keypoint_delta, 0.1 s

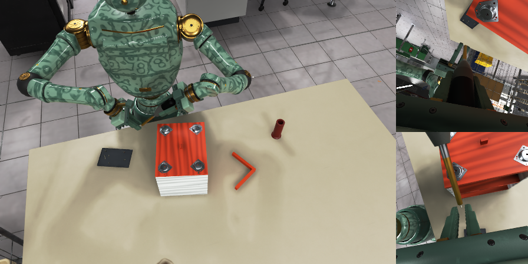R -260 978 730, 52 85 3, 6 0 -100, 14. L -152 880 734, -87 47 -12, 23 18 -96, 36. Base. Camera 1219, -1 82 58, 100 2 0

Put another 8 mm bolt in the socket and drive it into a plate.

R485495499498502503495504494 L501497499498497510502501492 B500500500
